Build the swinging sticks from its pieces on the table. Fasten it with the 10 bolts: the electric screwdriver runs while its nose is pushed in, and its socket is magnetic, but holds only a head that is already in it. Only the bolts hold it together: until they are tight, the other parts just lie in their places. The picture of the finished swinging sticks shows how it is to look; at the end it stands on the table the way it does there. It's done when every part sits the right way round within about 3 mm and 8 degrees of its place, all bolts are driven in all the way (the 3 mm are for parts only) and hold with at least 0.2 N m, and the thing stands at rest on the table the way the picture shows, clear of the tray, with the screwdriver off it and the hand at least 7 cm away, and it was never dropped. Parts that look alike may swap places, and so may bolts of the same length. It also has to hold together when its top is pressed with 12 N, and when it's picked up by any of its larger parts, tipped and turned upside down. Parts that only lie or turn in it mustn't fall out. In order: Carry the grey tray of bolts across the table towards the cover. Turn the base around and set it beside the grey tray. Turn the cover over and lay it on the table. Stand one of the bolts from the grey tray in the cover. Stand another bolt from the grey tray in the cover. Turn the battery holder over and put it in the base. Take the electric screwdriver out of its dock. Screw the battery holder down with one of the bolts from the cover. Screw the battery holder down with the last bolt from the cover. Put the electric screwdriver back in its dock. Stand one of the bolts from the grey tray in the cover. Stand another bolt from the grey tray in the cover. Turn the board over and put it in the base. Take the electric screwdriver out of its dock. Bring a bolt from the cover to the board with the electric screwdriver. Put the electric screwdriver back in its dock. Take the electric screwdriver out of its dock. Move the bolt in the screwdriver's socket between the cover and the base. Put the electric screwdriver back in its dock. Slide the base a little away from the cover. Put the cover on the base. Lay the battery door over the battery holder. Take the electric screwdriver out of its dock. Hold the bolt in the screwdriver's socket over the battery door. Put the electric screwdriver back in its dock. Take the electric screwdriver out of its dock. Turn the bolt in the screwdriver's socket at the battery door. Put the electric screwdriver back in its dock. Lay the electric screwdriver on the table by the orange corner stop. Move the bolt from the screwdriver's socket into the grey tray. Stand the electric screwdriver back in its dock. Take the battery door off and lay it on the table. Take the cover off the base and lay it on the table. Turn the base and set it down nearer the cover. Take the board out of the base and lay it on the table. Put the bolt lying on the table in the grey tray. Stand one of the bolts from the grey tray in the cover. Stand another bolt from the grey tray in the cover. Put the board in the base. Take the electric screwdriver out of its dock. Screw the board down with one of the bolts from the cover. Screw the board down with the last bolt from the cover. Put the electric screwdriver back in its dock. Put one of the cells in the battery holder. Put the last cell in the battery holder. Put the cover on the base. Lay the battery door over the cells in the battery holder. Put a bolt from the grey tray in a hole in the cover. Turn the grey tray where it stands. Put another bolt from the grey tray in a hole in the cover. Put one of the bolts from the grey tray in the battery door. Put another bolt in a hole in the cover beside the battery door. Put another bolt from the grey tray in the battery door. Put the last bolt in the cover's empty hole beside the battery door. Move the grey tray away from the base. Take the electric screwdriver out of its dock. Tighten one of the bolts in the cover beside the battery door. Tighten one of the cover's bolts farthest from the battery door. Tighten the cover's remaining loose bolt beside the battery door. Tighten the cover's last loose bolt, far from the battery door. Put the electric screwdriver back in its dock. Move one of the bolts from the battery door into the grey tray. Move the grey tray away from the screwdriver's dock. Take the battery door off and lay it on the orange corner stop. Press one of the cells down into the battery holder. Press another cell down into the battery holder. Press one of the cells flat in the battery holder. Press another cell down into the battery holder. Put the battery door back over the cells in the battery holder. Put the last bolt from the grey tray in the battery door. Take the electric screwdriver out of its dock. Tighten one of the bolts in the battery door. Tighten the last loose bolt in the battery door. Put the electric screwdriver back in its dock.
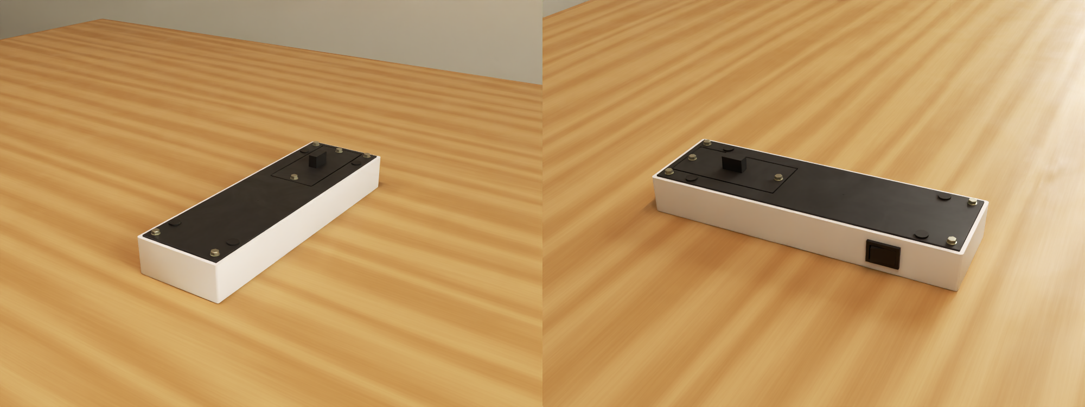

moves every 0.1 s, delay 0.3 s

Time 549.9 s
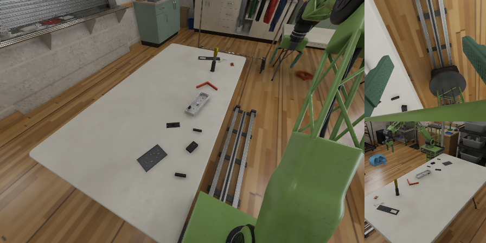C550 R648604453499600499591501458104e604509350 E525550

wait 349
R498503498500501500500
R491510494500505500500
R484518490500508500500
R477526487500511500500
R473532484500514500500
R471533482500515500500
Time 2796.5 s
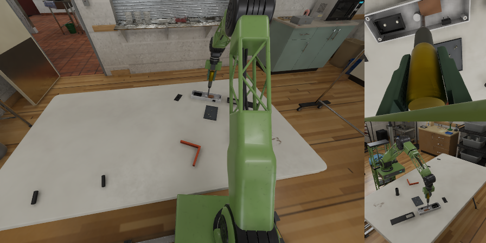C548 R553644487496599485597500475035e553524395 E502548

hold
R500500500
R500500500
hold
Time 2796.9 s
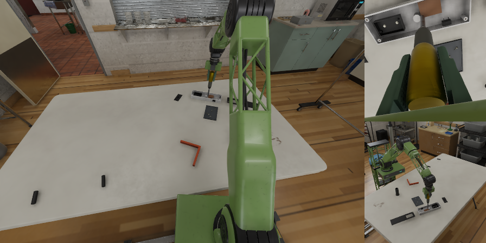C548 R553646487496599485597500475035e553525395 E502548

R500500500
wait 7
R500501500
R501502501
R500503501
hold
R499503500
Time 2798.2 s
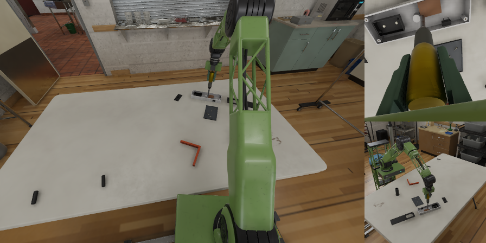C548 R553646487496599485597500475035e553525395 E502548

R500504500
R500504500
hold
hold
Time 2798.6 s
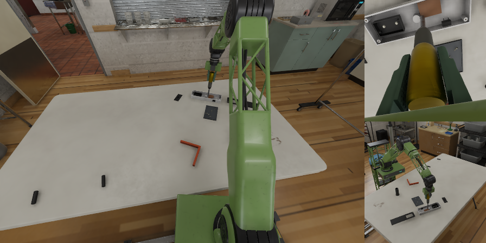C548 R553646487496599485597500475035e553525396 E502548

R500504500
hold
hold
R500503499500500500500
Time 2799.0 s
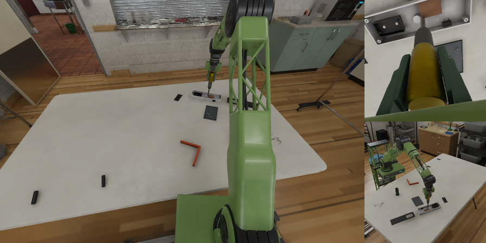C548 R553646487496599485597500475035e553525396 E502548

hold
R500504499
hold
R501504500
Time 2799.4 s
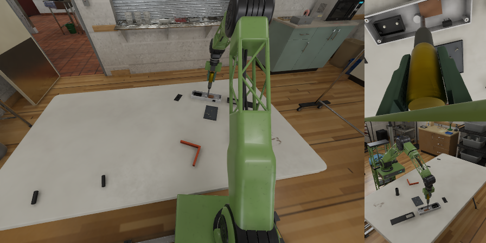C548 R553647487496599486597501475035e553525396 E502548

hold
R500504500
hold
hold
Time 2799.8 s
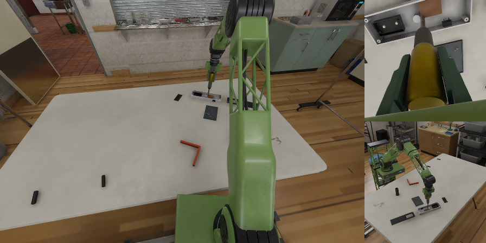C548 R553647487495599485597501475035e553525396 E502548

hold
hold
hold
hold
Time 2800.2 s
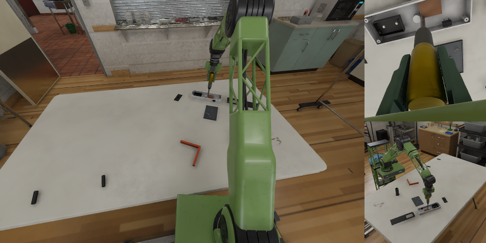C548 R553647487496599485597501475035e553525396 E502548

hold
hold
hold
hold
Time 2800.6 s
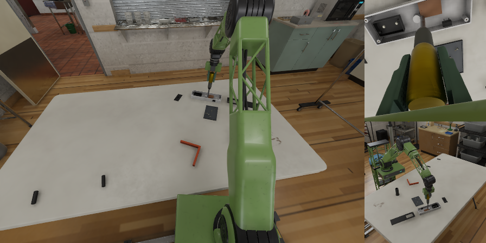C548 R553647487496599485597501475035e553525396 E502548

hold
hold
hold
hold
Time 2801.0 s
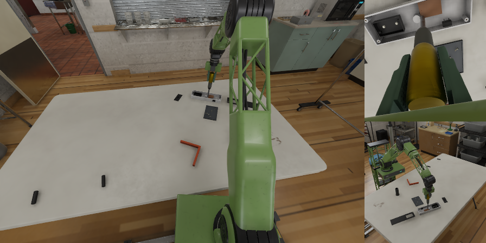C548 R553647487496599485597501475035e553525396 E502548

hold
hold
hold
hold
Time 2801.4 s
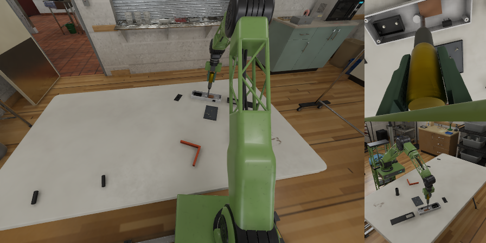C548 R553647487496599485597501475035e553525396 E502548

hold
hold
hold
hold
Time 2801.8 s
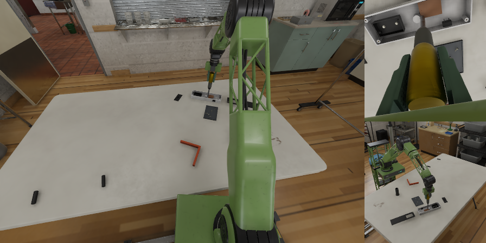C548 R553647487496599485597501475035e553525396 E502548

hold
hold
hold
hold
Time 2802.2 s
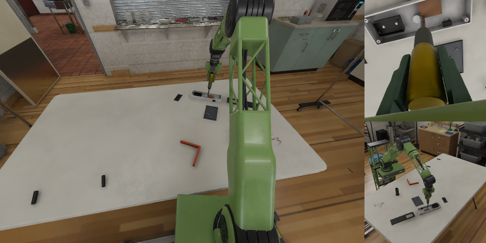C548 R553647487496599485597501475035e553525396 E502548

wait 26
R501502500
R500502500
R499502500
hold
hold
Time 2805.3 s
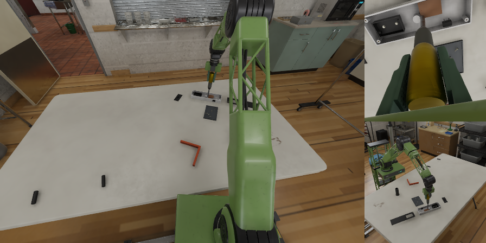C548 R553647487495599485597501475035e553525396 E502548

R500501500
hold
R500502500
hold
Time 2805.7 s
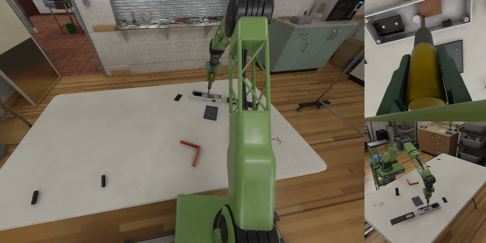C548 R553647487496599485597500475035e553525396 E502548

hold
R499502500
hold
R500502500
hold
R500503501
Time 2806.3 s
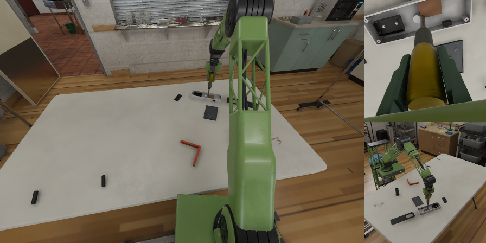C548 R553647487496599485597500475035e553525396 E502548

hold
R499503500
hold
R500503499
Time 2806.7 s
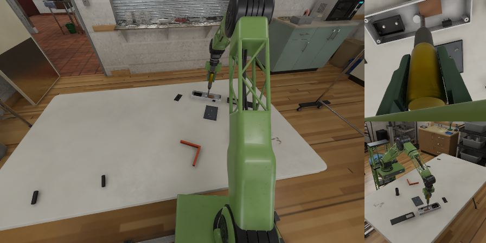C548 R553647487496599485597500475035e553525396 E502548

hold
hold
hold
hold
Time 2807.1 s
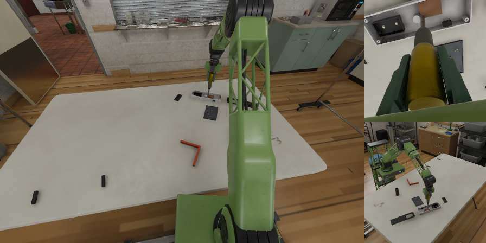C548 R553647487496599485597500475035e553525396 E502548

hold
hold
hold
hold
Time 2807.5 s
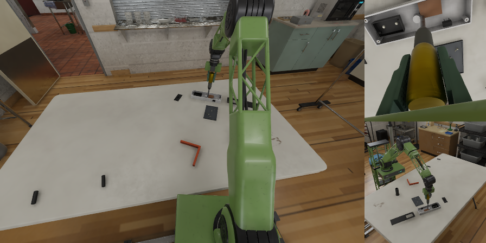C548 R553647487496599486597500475035e553525396 E502548

hold
hold
hold
hold
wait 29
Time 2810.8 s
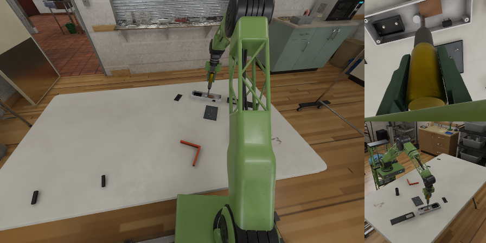C548 R553647487496599486597500475035e553525396 E502548

R500504500
hold
R500504500
hold
R500505500
hold
R500505499
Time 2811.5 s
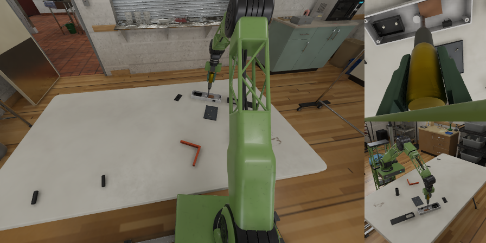C548 R553647487496599485597500475035e553525396 E502548

hold
hold
R500505500
hold
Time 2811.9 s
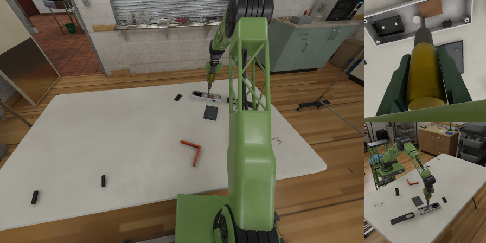C548 R553648487496599486597500475035e553525396 E502548

hold
hold
R500504500
hold
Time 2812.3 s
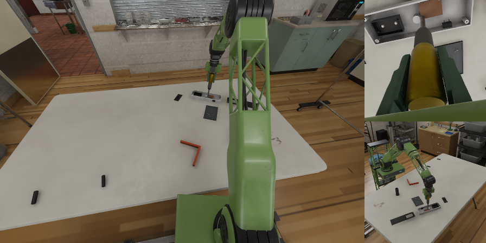C548 R553648487496599485597500476035e553525396 E502548

hold
hold
hold
hold
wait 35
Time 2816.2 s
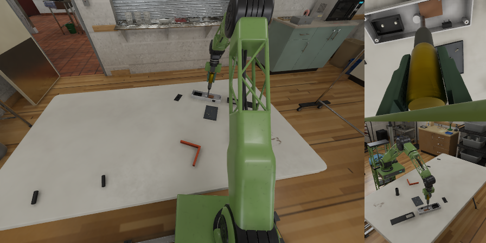C548 R553648487496599485597500475035e553525396 E502548

hold
hold
hold
hold
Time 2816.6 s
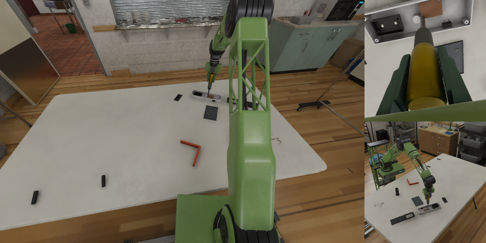C548 R553648487496599485597500475035e553525396 E502548

hold
R500501499
R501497499
R503498499500500502500
R504500499501500503500
R506499498502500504500
R506500498502500503500
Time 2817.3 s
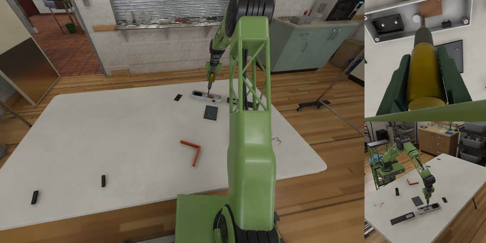C548 R553647487495599486597501475035e553525395 E502548

R508500498501500504500
R509500499501501505500
R510500498502501505500
R511501497502500505500
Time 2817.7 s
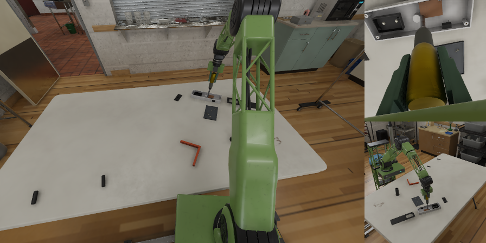C548 R556647486488599488597508475035e557524394 E502548

R511501497502500506500
R511501497502500506500
R510500497502500505500
R510500496502500505500
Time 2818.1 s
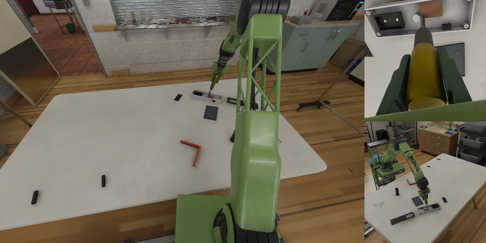C548 R560647485478597491595519475035e562523393 E502548

R509501497502500506500
R510501497502500507500
R509501498502500507500
R508502497502500506500
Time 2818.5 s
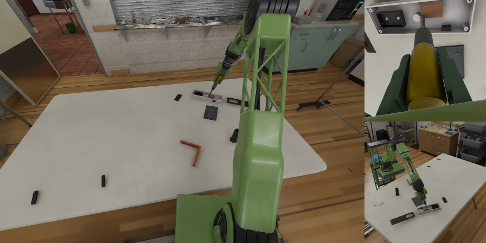C548 R564648484469595494593529476035e568522392 E502548

R508503496502500507500
R509503496502500508500
R509502497502500508500
R509502498503500508500
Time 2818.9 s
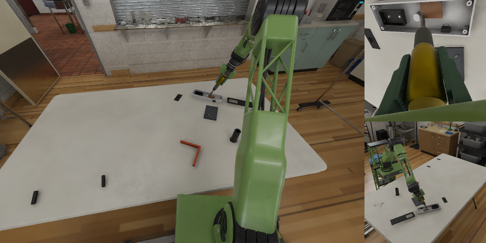C548 R567649483459591497589539477035e574523392 E502548

R507500499502500506500
R505497498501500504500
R500493499500500500500
R496488500499500496500
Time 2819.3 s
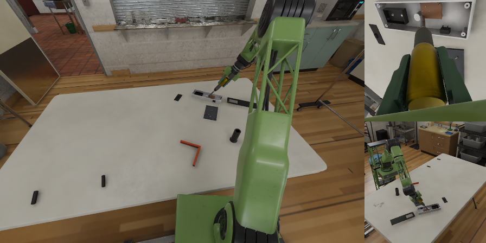C548 R571651482449586501584550479035e581525392 E502548

R490482503497500491500
R487478504496500487500
R487479504497500488500
R490484503497500491500
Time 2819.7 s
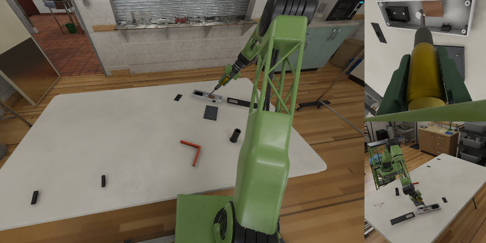C548 R570647481451587500585548479035e581523390 E502548

R495489503498500495500
R497495502
R499498500500500499500
hold
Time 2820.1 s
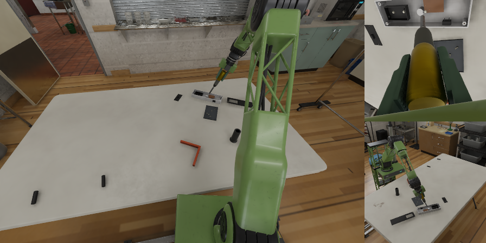C548 R566639483465594495592533476035e572519388 E502548

hold
hold
hold
hold
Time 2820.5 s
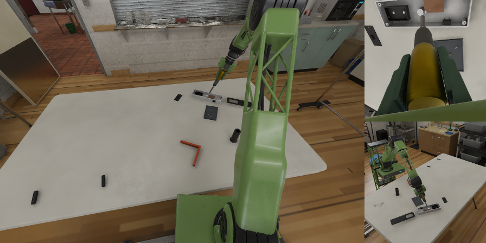C548 R565638483467594495592531476035e570518388 E502548

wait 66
R507499497499503499500
R517500493496509496500
R529501489494514492500
R540503485493518489500
R543503483493519488500
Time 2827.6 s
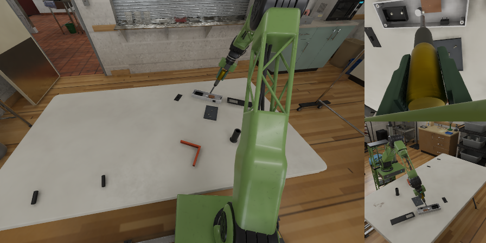C548 R567639482468595494592529472035e571518388 E502548

R540502485494519489500
R532501488495516491500
R523499491497511493500
R513499496498506495500
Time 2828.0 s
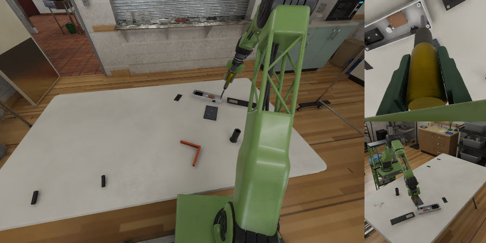C548 R584641476481598491583511446035e575516385 E502548

R506498498499503498500
hold
hold
R500498500500500499500
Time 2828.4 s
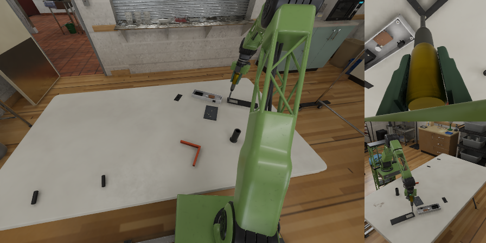C548 R593641473489599489575501434035e578515384 E502548

hold
hold
hold
hold
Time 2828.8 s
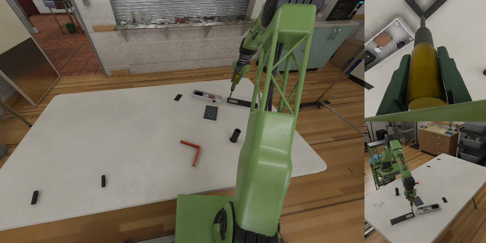C548 R593641472489599489574501433035e578515384 E502548

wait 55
R500500500
R498504497
R495509494
R495509495
R497507496
R500504498
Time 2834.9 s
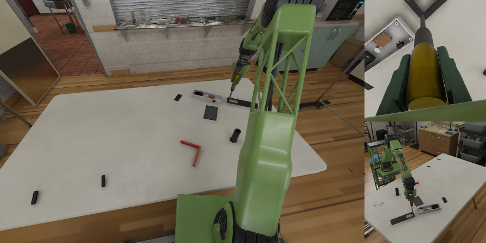C548 R593642472489599489574501433035e577515384 E502548

hold
R500500500
hold
R500499500
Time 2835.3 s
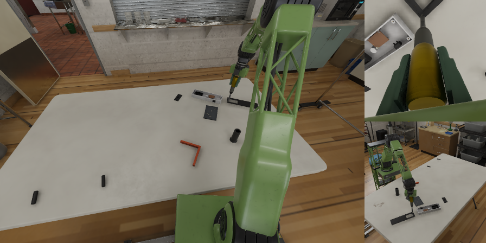C548 R592645470489599489574501433035e577515384 E502548

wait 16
R500499501
hold
hold
hold
hold
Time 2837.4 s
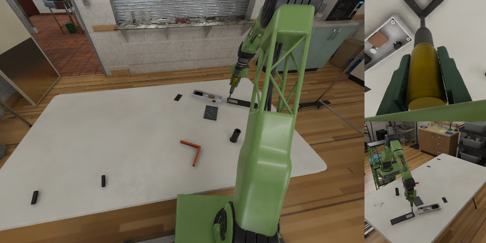C548 R592646470489599489574501433035e577516384 E502548

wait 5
R500500500
R500502500
R500503500500495500500
R501501499500487500500
R501500499500482500500
R501499499500481500500
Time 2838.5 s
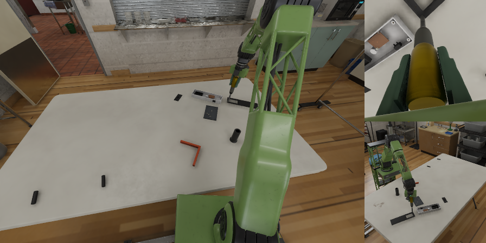C548 R592646470489599489575501434035e577516385 E502548

R501500499500481500500
R501499499500482500500
R501499499500482500500
R501499499500481500500
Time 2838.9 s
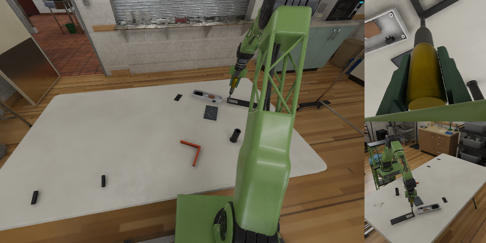C548 R592647470493599486590501457035e576516385 E502548

R501499499500481500500
R501500500500481500500
R501500500500481500500
R501501499500482500500
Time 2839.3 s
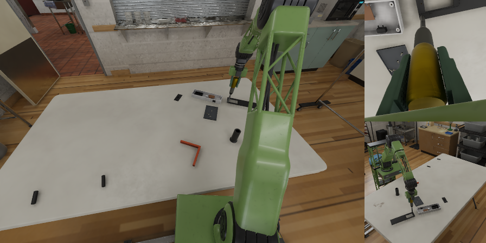C548 R593647469497599485599501484035e575516386 E502548

R501501500500482500500
R501501501500481500500
R501501501500481500500
R501500501500482500500
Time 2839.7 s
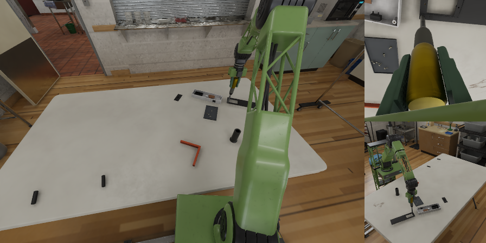C548 R593648469502599485599500513035e574516386 E502548

R501501501500482499500
R501501500500481499500
R501500500500481500500
R501500501500482500500
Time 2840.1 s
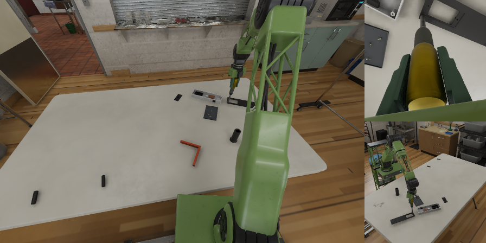C548 R594648469506599486591500541035e573517386 E502548

R501500501500487500500
R500500500500494500500
R500498500
R500497500
